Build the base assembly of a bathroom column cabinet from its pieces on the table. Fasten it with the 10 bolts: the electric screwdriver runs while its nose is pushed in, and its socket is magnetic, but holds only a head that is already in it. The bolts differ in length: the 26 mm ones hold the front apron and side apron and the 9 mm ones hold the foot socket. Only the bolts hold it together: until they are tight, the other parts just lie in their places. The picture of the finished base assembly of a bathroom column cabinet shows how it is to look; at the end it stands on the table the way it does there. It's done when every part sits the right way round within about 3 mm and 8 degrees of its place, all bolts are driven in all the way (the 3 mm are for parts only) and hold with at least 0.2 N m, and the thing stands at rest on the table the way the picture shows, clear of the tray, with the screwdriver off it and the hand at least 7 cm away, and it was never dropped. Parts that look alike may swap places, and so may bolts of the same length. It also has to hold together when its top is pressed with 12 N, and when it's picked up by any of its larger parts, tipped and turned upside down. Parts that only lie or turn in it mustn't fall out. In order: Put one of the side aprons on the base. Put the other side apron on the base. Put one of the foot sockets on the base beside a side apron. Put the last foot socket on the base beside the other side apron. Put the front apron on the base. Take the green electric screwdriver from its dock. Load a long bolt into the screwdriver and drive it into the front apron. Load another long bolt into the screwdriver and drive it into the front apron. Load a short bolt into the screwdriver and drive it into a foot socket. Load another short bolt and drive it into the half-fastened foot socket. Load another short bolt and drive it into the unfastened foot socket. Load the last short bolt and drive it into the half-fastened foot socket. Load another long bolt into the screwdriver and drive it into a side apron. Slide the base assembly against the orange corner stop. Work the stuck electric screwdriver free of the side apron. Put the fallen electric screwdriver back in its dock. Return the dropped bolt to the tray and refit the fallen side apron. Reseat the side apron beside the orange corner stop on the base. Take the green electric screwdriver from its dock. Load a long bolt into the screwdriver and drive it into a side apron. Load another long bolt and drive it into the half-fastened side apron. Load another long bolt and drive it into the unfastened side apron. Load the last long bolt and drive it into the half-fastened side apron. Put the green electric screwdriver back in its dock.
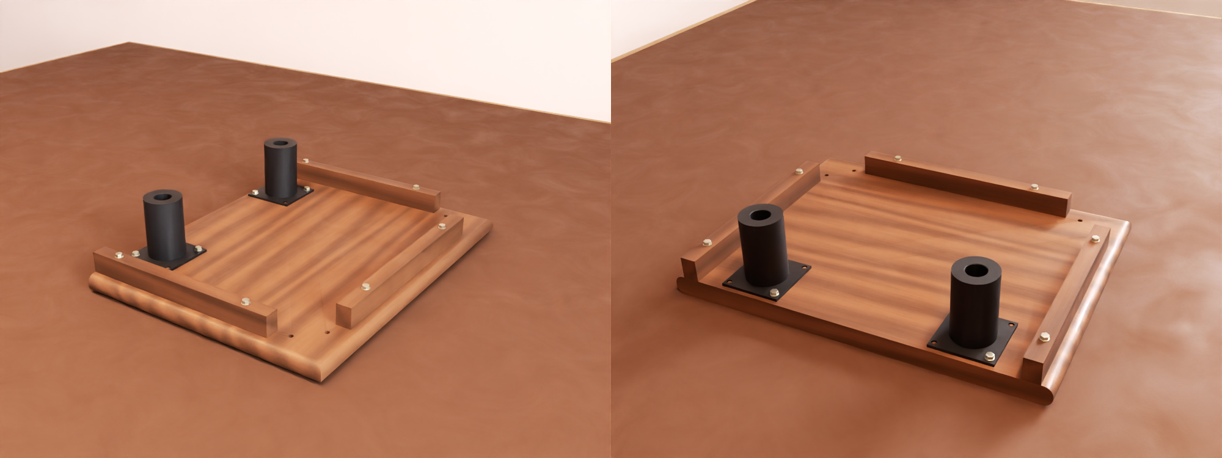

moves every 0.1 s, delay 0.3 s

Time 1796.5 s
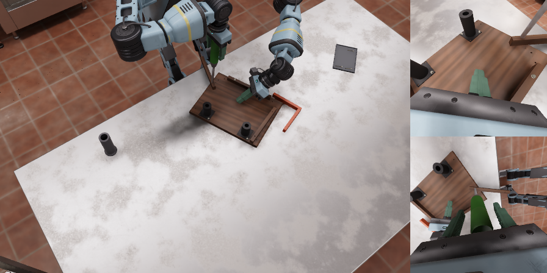C561 R513751478499600501441499581066e444702444 L537794453429567478495526596000e586740539

hold
hold
hold
hold
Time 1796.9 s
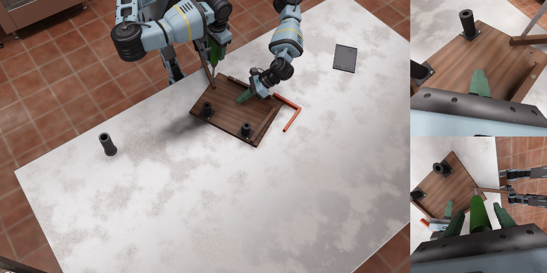C561 R513751478499600501441499581066e444702444 L537794453429567478495526596000e586740539

hold
hold
hold
hold
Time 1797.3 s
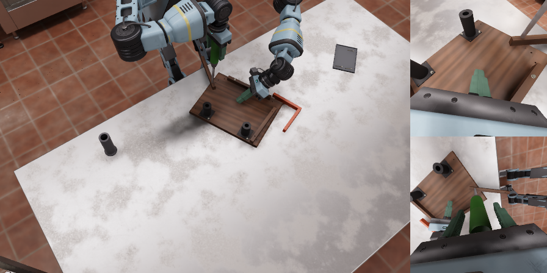C561 R513751478499600501441499581066e444702444 L537794453429567478495526596000e586740539

hold
hold
hold
hold
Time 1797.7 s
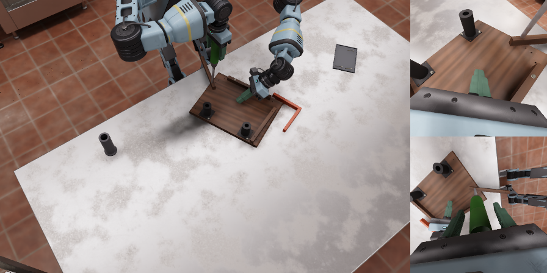C561 R513751478499600501441499581066e444702444 L537794453429567478495526596000e586740539

hold
hold
hold
hold
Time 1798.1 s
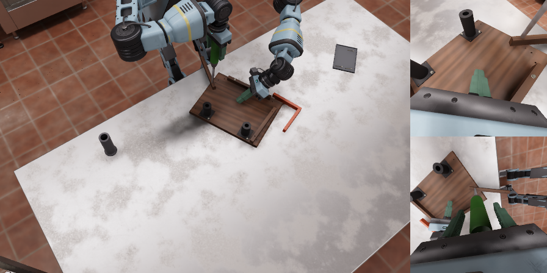C561 R513751478499600501441499581066e444702444 L537794453429567478495526596000e586740539

hold
hold
hold
hold
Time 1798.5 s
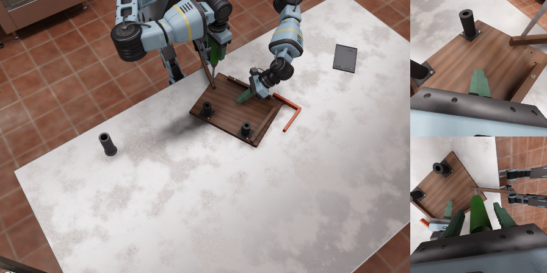C561 R513751478499600501441499581066e444702444 L537794453429567478495526596000e586740539

hold
hold
hold
hold
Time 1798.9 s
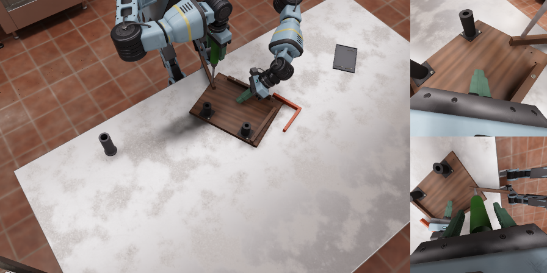C561 R513751478499600501441499581066e444702444 L537794453429567478495526596000e586740539

hold
hold
hold
hold
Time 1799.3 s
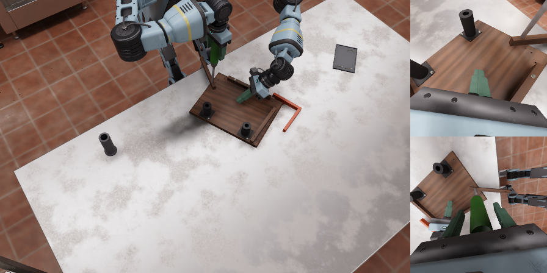C561 R513751478499600501441499581066e444702444 L537794453429567478495526596000e586740539

hold
hold
hold
hold
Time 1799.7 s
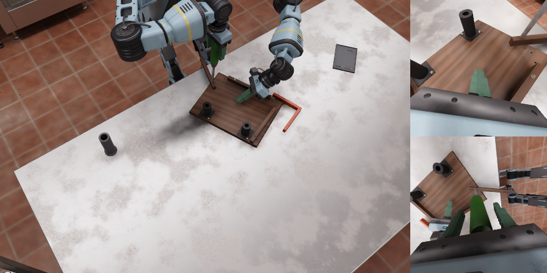C561 R513751478499600501441499581066e444702444 L537794453429567478495526596000e586740539

hold
hold
hold
hold
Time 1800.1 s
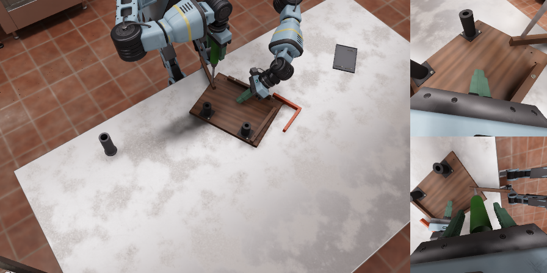C561 R513751478499600501441499581066e444702444 L537794453429567478495526596000e586740539

hold
hold
R500501498500500500474
R497501495
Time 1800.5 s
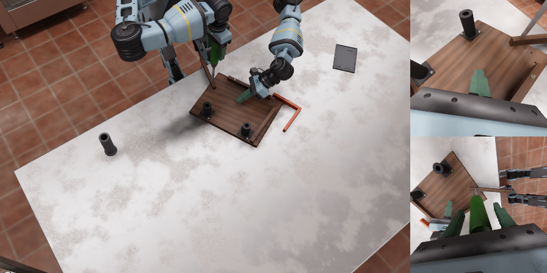C561 R513751478499600501441499581066e444702444 L537794453429567478495526596000e586740539

R494501493
hold
R499501497500499500500
R500501498500492500500
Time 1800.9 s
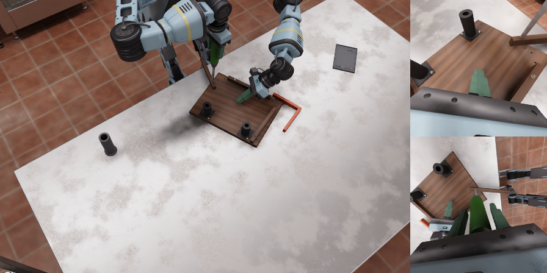C561 R512751478499600501441499581040e442702444 L537794453429567478495526596000e586740539

R498501499500485500500
R497501499500482500500
R497501498500482500500
R498501498501482501500
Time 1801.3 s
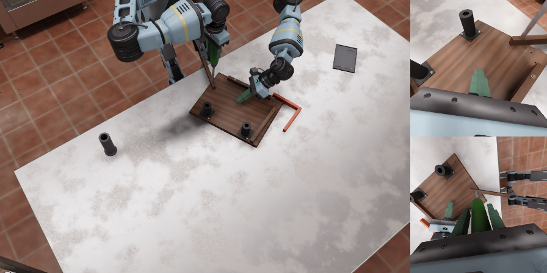C561 R510751477499600500434499575040e441703444 L537794453429567478495526596000e586740539

R499501498501482501500
R500502498500482500500
R499502498500482500500
R498502498501481501500
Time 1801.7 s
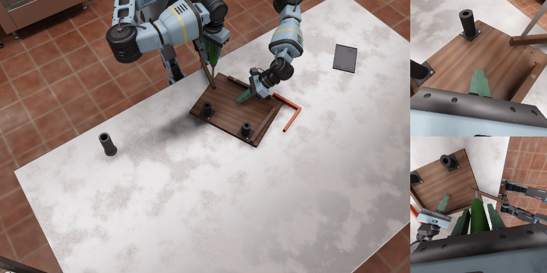C561 R509751477499600500416499554040e441704443 L537794453429567478495526596000e586740539

R498502497501481501500
R498501497500482500500
R498501497500482500500e497498500
R498501497501482501500
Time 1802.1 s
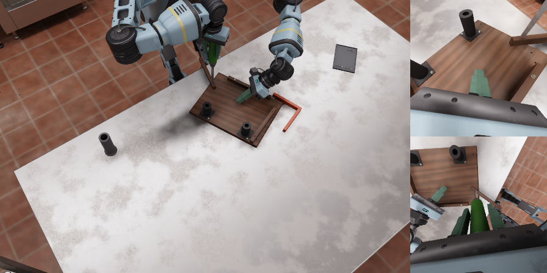C561 R509751477499600500404499528040e440705443 L537794453429567478495526596000e586740539

R498501497501482501500
R498501497500482500500
R498501497500482501500
R497500496501482501500
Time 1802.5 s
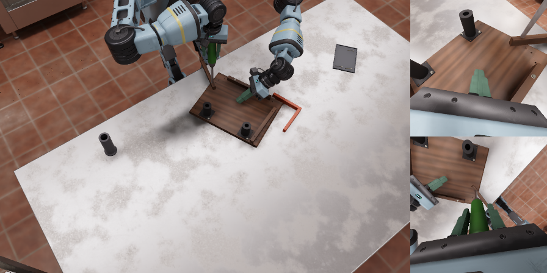C561 R508751476499600500400499501040e439705443 L537794453429567478495526596000e586740539

R497500496501482501500
R497500496500482501500
R497500495500482501500
R497500495500482501500
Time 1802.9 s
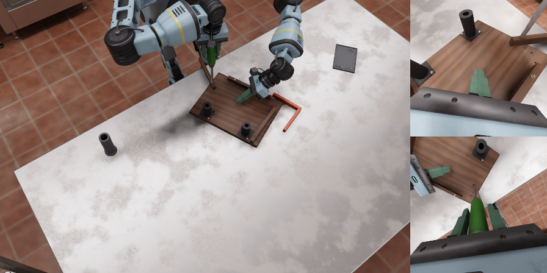C561 R508751475500600501404500473041e438706443 L537794453429567478495526596000e586740539

R497500494500482501500e497498500
R497500494500482501500
R497500494500482501500
R497500494500482501500
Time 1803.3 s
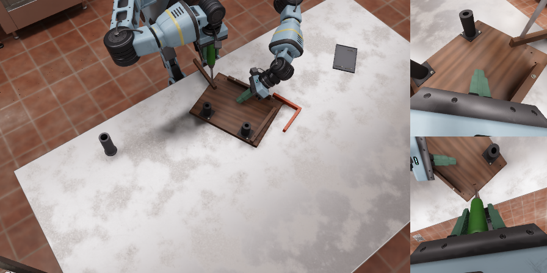C561 R508751475500600500415500447041e438707443 L537794453429567478495526596000e586740539

R498500494500482501500
R498499494500482501500
R499499494499482501500
R499499493499482501500
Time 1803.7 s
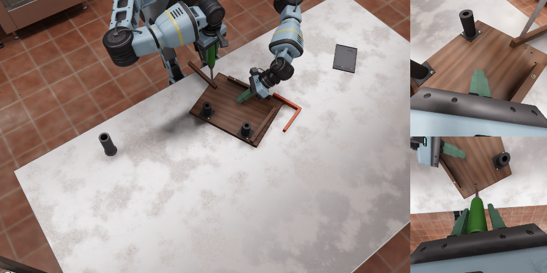C561 R508751474501600501433501426041e437708443 L537794453429567478494526596000e586740539

R499500493500482501500
R499500492500483501500e498497500
R499500492500483500500
R500500492500482500500
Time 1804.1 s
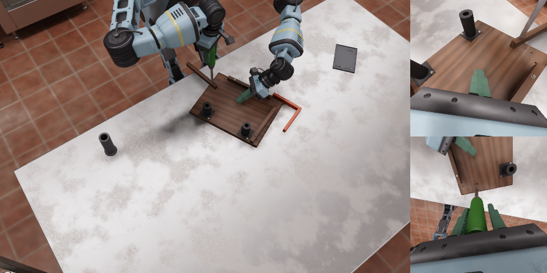C561 R508751473500600501457501410041e438708443 L537794453429567478494526596000e586740539

R500500492500482500500
R501500492500482500500
R501500492501484500500
R501500492501491499500
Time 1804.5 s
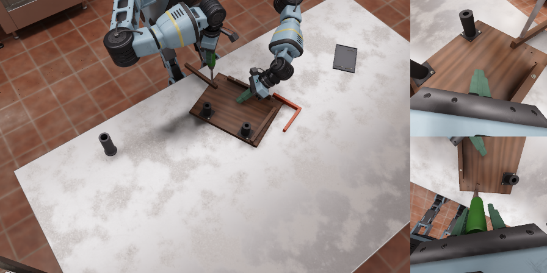C561 R508751473499600500483500401041e438708443 L537794453429567478494526596000e586740539

R500500493500497499500
R501500494
hold
hold
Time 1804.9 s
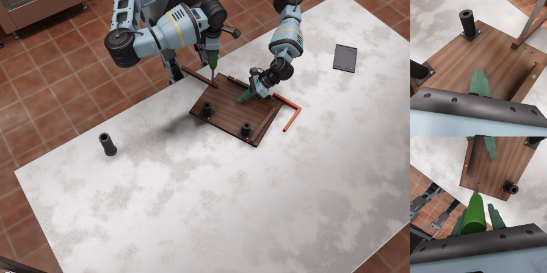C561 R508751472499600501503501400041e438709443 L537794453429567478494526596000e586740539

hold
hold
hold
hold
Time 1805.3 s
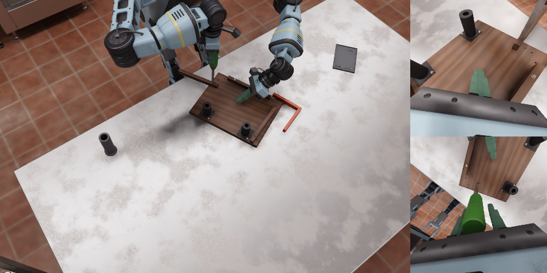C561 R508751472499600500504500400041e438709443 L537794453429567478494526596000e586740539

hold
hold
hold
hold
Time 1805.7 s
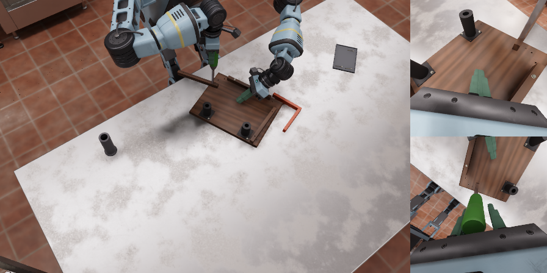C561 R508752472499600500504500400041e438709443 L537794453429567478494526596000e586740539

hold
hold
hold
hold
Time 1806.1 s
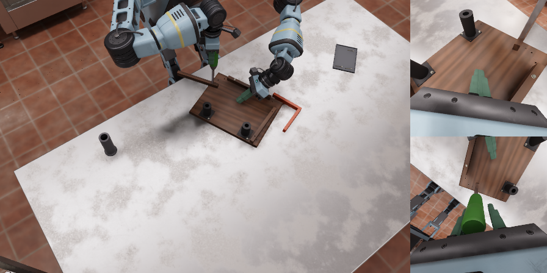C561 R508752472499600500504500400041e438709443 L537794453429567478494526596000e586740539

hold
hold
hold
hold
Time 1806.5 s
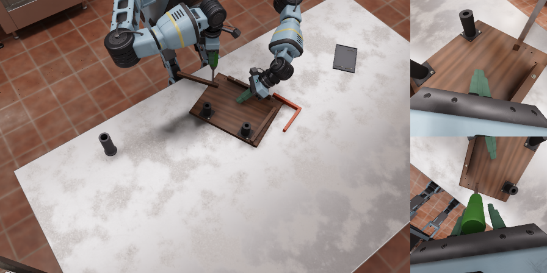C561 R508752472499600500504500400041e438709443 L537794453429567478494526596000e586740539

hold
hold
hold
hold
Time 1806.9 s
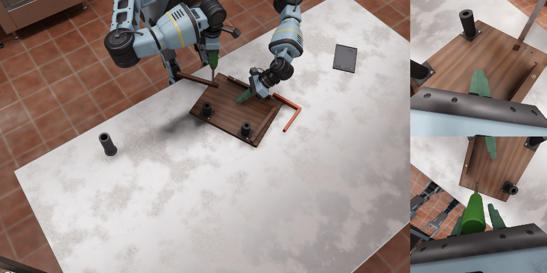C561 R508752472499600500504500400041e438709443 L537794453429567478494526596000e586740539

hold
hold
hold
hold
